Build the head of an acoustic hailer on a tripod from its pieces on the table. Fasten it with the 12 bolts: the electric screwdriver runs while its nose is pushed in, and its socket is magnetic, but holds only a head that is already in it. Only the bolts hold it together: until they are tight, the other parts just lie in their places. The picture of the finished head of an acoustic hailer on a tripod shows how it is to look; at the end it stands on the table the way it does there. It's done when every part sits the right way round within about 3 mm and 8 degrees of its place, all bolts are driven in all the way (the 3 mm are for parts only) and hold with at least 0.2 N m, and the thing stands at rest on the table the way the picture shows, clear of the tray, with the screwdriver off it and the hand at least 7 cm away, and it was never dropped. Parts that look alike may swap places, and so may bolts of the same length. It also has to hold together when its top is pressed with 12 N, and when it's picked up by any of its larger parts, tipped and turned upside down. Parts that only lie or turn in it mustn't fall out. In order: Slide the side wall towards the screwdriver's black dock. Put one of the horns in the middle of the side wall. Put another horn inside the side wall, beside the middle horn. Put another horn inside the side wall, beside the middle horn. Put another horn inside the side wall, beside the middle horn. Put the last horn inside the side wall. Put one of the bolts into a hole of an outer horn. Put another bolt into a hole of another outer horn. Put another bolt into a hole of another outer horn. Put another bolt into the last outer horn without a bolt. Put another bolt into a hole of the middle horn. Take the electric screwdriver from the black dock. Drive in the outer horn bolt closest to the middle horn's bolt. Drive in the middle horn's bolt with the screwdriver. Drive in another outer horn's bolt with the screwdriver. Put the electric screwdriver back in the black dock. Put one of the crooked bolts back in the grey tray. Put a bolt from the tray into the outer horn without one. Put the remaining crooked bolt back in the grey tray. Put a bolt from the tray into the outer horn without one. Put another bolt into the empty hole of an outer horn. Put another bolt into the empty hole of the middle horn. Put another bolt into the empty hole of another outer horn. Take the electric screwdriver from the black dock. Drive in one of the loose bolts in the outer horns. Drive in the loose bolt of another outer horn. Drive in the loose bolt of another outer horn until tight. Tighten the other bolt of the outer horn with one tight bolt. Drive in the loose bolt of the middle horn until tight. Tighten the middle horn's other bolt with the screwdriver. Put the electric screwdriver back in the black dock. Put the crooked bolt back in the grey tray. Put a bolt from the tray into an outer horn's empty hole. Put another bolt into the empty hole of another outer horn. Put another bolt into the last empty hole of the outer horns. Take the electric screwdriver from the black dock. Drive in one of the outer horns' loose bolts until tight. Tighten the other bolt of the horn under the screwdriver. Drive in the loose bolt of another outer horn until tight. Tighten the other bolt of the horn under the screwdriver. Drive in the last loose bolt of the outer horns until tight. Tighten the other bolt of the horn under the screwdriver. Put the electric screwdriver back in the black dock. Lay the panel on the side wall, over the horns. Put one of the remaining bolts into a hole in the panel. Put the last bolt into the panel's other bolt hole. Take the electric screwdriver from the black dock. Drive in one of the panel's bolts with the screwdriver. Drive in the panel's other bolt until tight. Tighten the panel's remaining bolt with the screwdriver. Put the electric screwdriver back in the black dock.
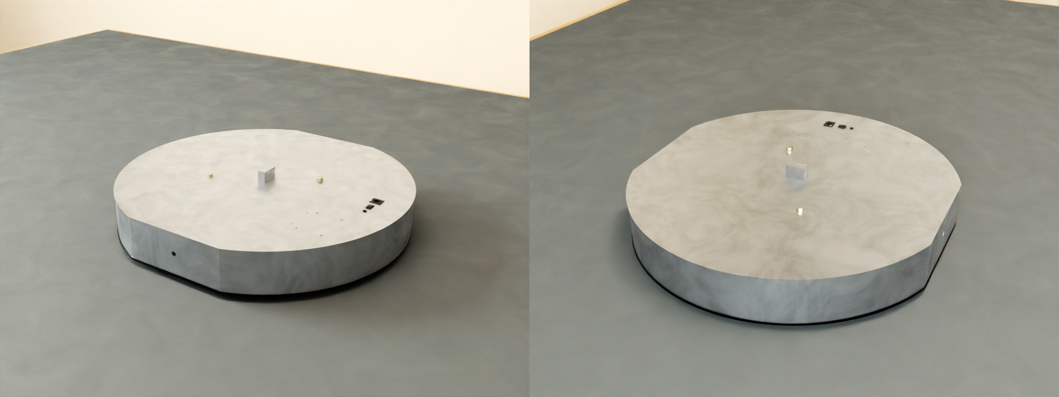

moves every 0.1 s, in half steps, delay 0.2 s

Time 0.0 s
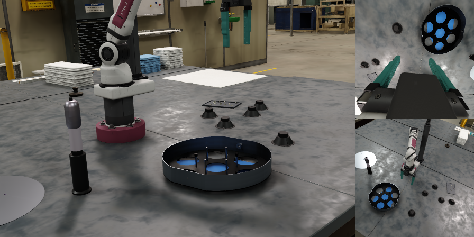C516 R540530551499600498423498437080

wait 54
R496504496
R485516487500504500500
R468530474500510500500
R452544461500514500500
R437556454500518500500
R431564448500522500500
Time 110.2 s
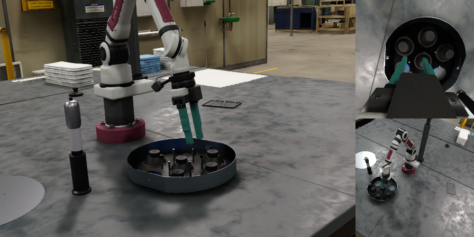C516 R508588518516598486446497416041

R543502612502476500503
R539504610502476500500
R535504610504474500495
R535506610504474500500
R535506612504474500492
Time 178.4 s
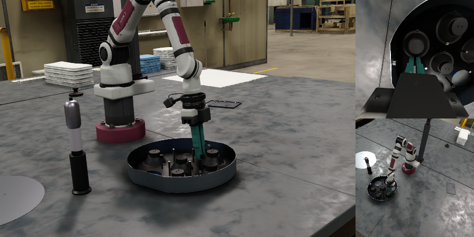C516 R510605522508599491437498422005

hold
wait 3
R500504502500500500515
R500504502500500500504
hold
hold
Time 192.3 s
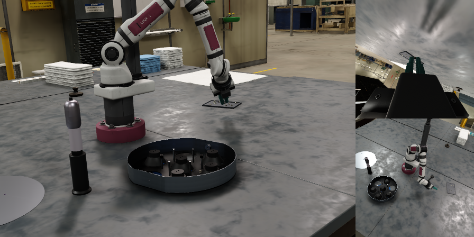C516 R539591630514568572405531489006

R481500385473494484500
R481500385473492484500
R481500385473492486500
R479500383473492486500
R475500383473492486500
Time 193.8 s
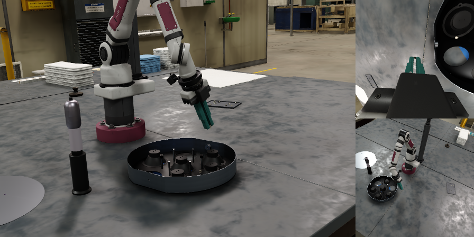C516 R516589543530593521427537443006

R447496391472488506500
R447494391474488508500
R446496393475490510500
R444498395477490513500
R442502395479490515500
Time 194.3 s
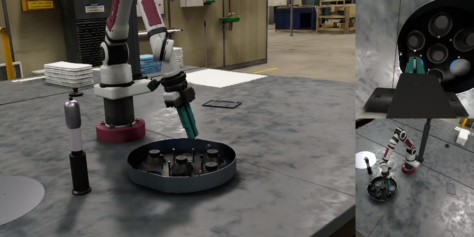C516 R502588516525597504432520430006

R442508399483492517500
R444516405487492519500
R455528425491494517500
R469540448493496514500
R482540473492498508500
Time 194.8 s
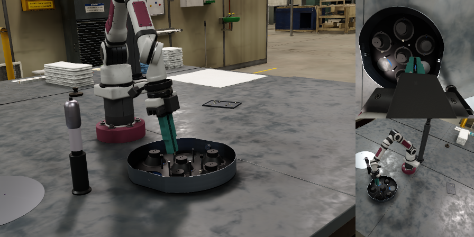C516 R489591493512599494437503423006

R491534488
R498520498498500502500
hold
hold
hold
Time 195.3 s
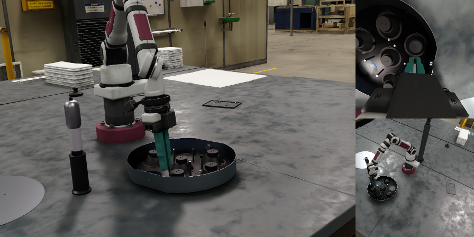C516 R486598489508599492437499422006

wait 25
R498506500
R496520502
R494534504
R496530504
R498516502
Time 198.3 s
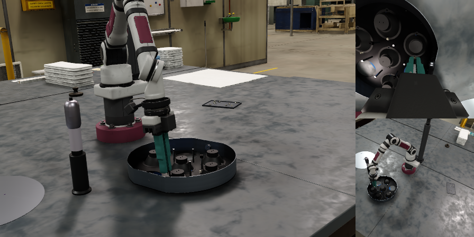C516 R486601490508599491437499422006

hold
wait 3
R500502500
R500504500
R500504500
R500504500
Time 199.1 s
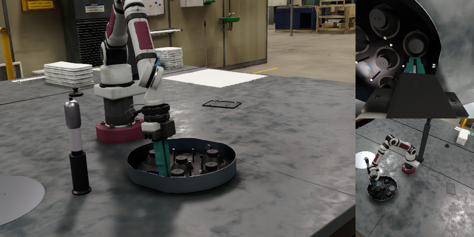C516 R486604490508599491437498422006

R500506500
R500506500
R500504500
R500504500
hold
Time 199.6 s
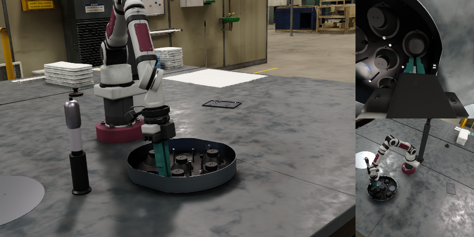C516 R485605490508599491437498422006

R502504500
hold
hold
hold
hold
hold
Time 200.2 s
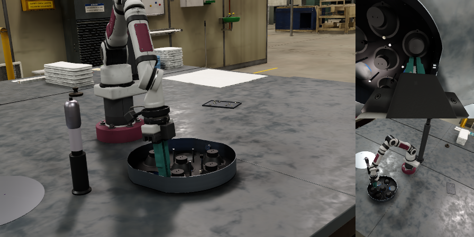C516 R485605490508599491437498422006

hold
hold
hold
hold
hold
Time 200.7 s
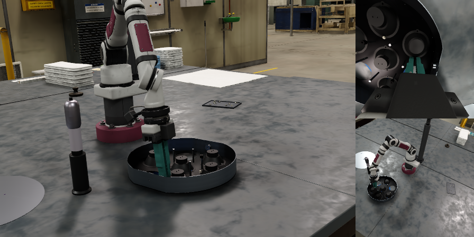C516 R485605490508599491437498422006

R504502500
hold
R504504500
hold
hold
R502502500
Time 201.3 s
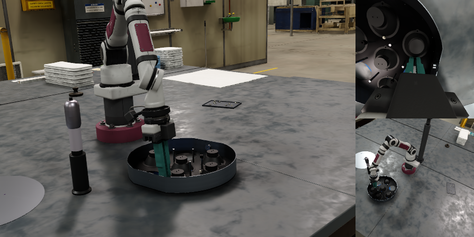C516 R485605490508599491437498422006

R500502502
hold
hold
R500504502
hold
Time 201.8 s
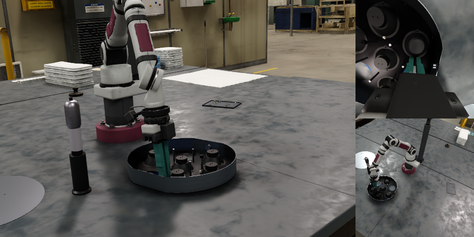C516 R485605490508599491437498422006

R502504500
hold
hold
hold
hold
hold
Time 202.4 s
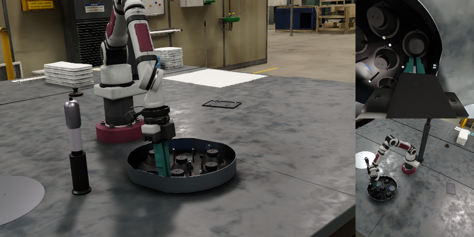C516 R485605490508599491437498422006

hold
hold
R502504500500500500504
hold
hold
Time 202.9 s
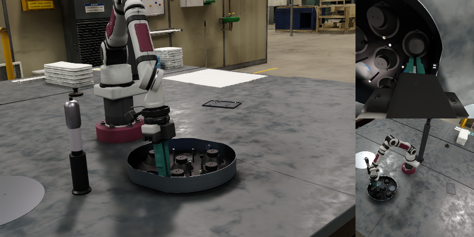C516 R485605490508599491437498422006

hold
hold
hold
hold
hold
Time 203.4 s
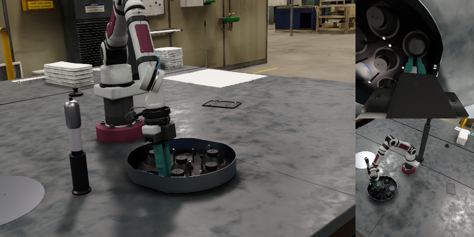C516 R486605490508599491437498422010

hold
hold
hold
hold
hold
hold
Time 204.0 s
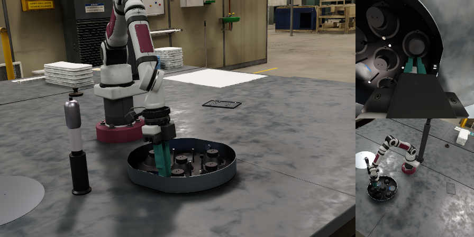C516 R486605490508599491437498422010

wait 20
R500494500
R500474500
R500454502
R502436506502500500500
R507428512502502500500
R520424533504504500500
R533430556504504500500
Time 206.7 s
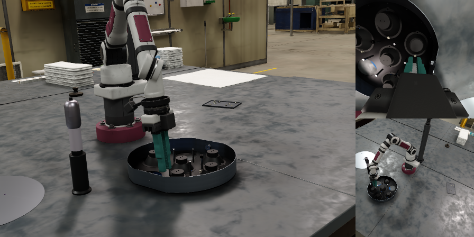C516 R486595491508599491437498422010

R547450575504504500500
R553470589506504500500
R556488599506506500500
R556496603506506500500
R556500601506506500500
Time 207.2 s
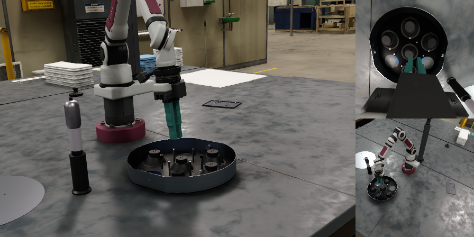C516 R496582507508599493434500425010

R554502599508506500500
R552504599508506500500
R550504603506506500500
R548506605506506500500
R546506605506506500500
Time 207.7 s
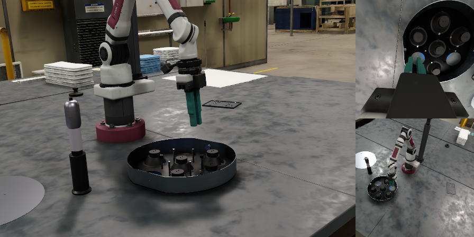C516 R510582532507600496430502429010

R544506604506506502500
R540506604506508502500
R538504606506508502500
R538502608506508500500
R537502610506506502500
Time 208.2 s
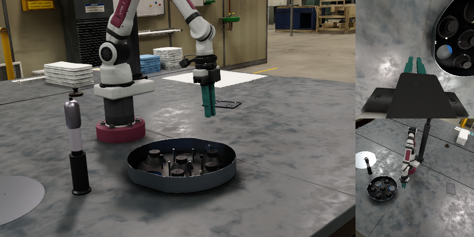C516 R522583559505600497425502434010

R533504612506506502500
R531504610506508502500
R528506609504508502500
R527504611504508502500
R527504613504508502500
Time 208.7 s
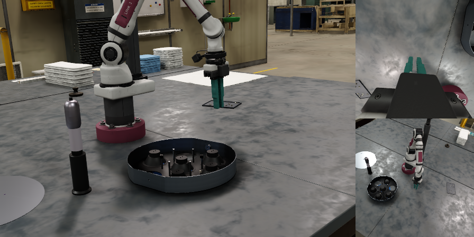C516 R531583586503600499421502439010

R529504612504508502500
R527508613504506502500
R523508615504506500500
R519506615504508500500
R517504613502508502500
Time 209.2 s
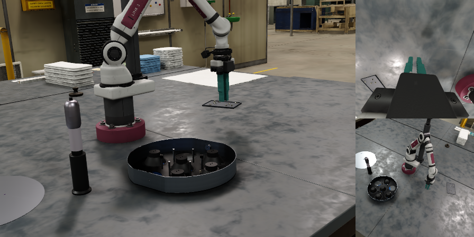C516 R538585614501600499417500444010

R517504611502508502500
R514504609502508500500
R514504609502506500500
R515504611502506500500
R515508613502506500500
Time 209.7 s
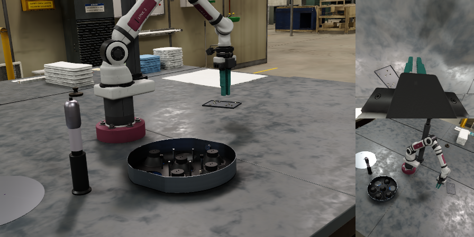C516 R542585642500600498413499450010

R515516613502506500500
R514526609502506500500
R514540595502506500500
R513554579502506500500
R509562552
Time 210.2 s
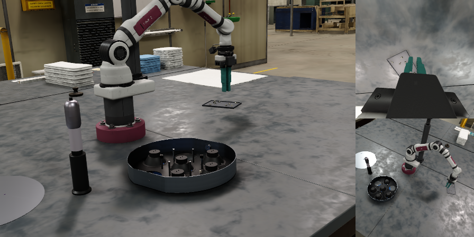C516 R546589670499600497411498455010

R506560528502504498500
R501548514
R500534506
R500518502
hold
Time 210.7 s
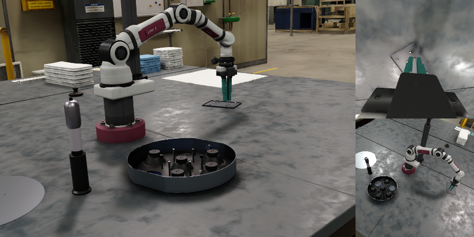C516 R547603679499600497409498458010

hold
R500500500
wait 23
R500502500
R500508500500498500500
R500516498500496500500
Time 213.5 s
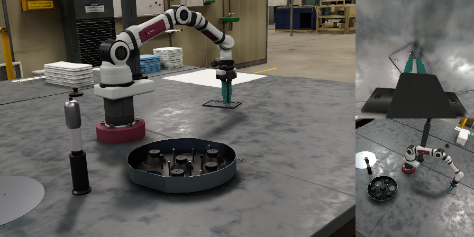C516 R548604679499600498409498458010

R500516498500496500500
hold
hold
hold
hold
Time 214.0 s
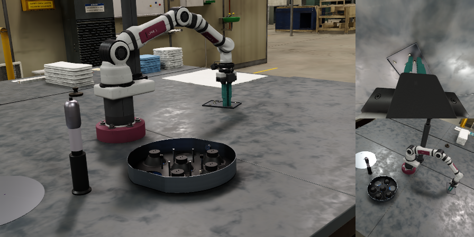C516 R547607679499600498410498456010

R500500500500500500497
R500500500500500500497
hold
R500500500500500500497
hold
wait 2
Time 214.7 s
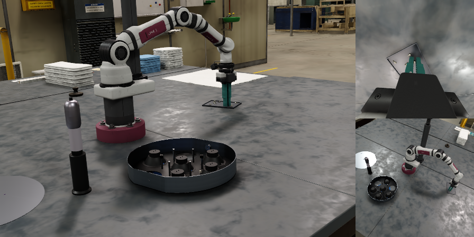C516 R547607679499600498410498456006

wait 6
R500496500500502500500
R500486500500510500500
R500480500500522500500
R496486502500540500500
R494496502500552500500
R496504502500546500500
